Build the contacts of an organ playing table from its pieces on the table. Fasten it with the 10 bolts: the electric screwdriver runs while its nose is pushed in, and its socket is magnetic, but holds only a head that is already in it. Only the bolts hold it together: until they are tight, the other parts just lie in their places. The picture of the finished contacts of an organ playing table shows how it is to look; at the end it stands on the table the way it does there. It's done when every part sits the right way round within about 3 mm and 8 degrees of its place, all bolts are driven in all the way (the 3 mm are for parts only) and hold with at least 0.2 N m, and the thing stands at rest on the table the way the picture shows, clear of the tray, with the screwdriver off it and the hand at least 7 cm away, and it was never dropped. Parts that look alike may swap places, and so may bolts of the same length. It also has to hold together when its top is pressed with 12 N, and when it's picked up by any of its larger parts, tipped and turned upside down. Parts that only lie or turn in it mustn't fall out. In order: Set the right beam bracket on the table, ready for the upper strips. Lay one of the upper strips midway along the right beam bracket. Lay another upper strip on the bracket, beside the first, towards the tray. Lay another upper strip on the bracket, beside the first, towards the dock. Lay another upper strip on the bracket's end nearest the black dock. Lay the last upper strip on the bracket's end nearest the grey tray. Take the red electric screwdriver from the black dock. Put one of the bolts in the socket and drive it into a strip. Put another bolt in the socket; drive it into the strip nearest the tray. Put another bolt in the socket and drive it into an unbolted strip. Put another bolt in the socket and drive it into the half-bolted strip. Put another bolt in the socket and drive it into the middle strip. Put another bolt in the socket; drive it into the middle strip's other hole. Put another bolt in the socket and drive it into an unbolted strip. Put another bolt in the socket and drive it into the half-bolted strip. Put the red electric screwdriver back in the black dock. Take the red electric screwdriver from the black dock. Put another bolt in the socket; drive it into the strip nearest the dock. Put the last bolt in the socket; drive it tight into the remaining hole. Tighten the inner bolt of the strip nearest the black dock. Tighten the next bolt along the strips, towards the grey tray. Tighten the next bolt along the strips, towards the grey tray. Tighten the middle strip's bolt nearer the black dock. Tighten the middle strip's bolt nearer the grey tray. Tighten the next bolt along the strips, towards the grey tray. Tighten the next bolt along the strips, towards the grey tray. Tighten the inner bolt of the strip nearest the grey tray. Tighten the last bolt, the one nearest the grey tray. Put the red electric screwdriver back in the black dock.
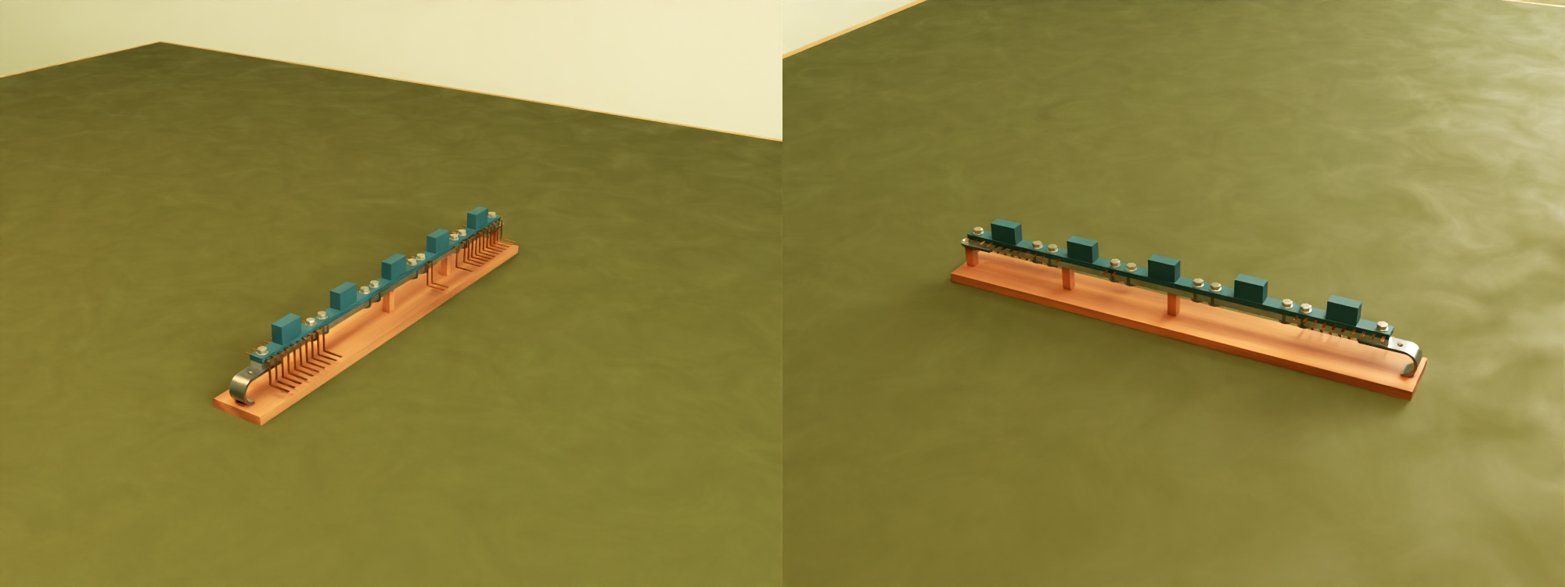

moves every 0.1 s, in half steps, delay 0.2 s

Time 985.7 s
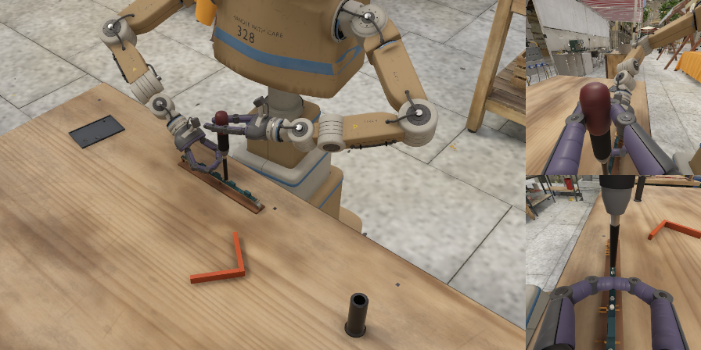C542 R461779566561556444433500426000t500494629i500504630e394721653 L469735568410507543543497590010t500489649i500463657e590718538

Lt511454460i488559486
Lt511453459i488559486
Lt511454460i488559485
Lt511453459i488559485
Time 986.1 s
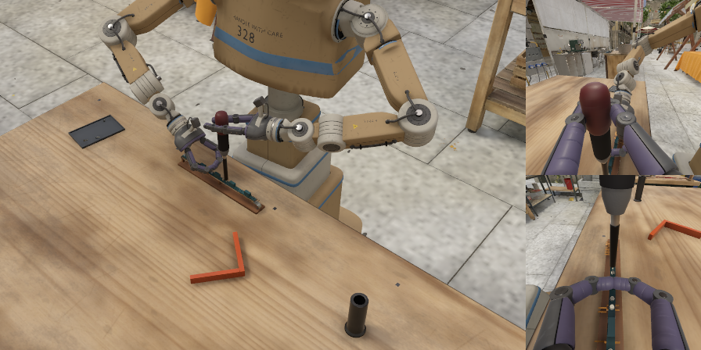C542 R461779566561556444433500426000t500494629i500504630e394721653 L469735568410507543543497590010t500489649i500462657e590718538

Lt511454460i488560485
Lt511453459i488558485
Lt511454460i488558485
Lt511453459i488558485
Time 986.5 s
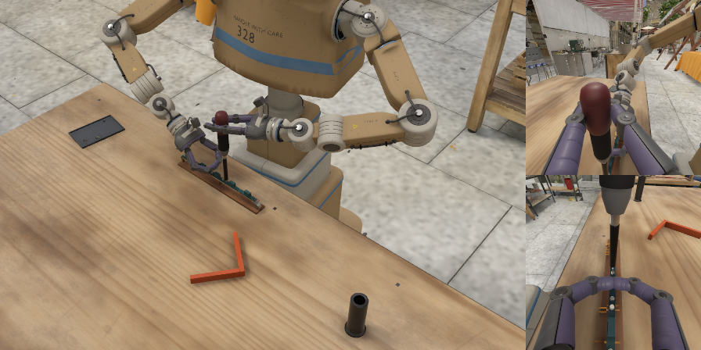C542 R461779566561556444433500426000t500494629i500504630e394721653 L469735568410507543543497590009t500489649i500464657e590718538

Lt511454460i488558485
Lt511453459i488558485
Lt511454460i488558485
Lt511453459i488557486
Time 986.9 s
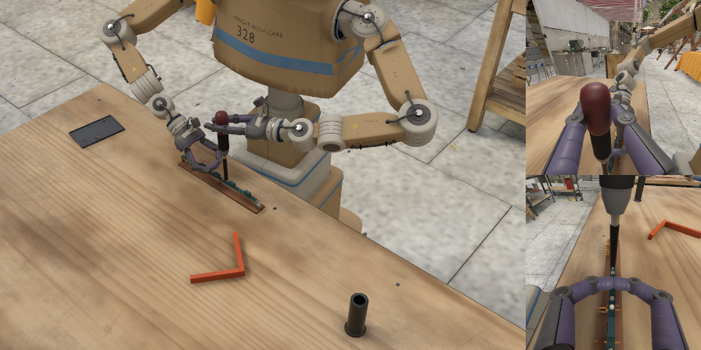C542 R461779566561556444433500426000t500494629i500504630e394721653 L469735568410507543543497590009t500489649i500464657e590718538

L500498502t511454460i488557486
L500496502t511453459i488557486
L500490502t511454460i488558486
L499484504t511453459i488558486
